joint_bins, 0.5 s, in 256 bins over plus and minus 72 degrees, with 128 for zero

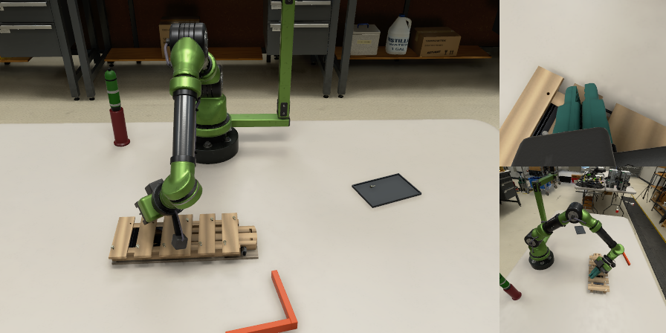R joints 3 47 1 85 -60 104 120, 371 -112 64, -56 -43 -71, -61 79 0, 6. Camera 1177 86 723, -83 2 -56, 3 100 0

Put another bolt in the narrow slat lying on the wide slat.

125 132 126 124 125 133 126 14
